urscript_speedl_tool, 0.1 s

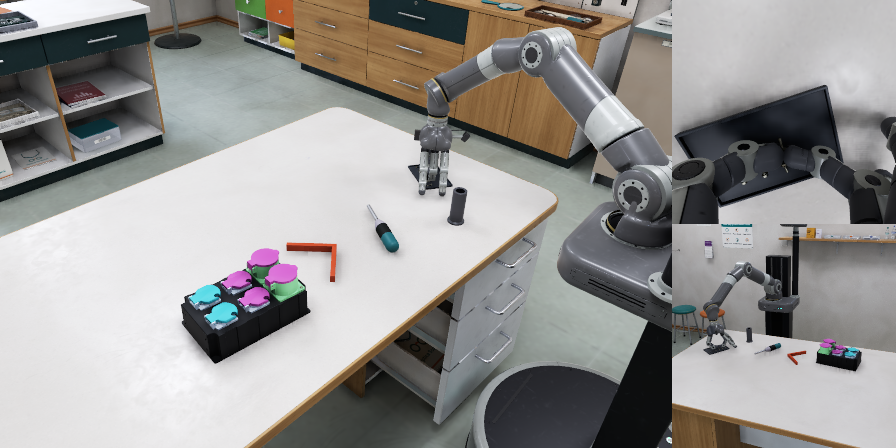R 311 904 1568, -1 100 -9, -12 -9 -99, 0, tips 0 -13 159, 30 105 171, 0 9 160, -30 109 170. Base. Camera 915, 1 57 82, 100 -1 0

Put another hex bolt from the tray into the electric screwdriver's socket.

speedl(in_tool([0.002, 0.001, 0.007, 0.00, 0.00, 0.00]), a=5)
rq_move(255)
set_thumb([0.000, 0.000, 0.000])
set_index([0.000, 0.000, 0.000])
set_middle([0.000, 0.000, 0.000])
set_ring([0.000, 0.000, 0.000])
set_base([0.000, 0.000, 0.00])
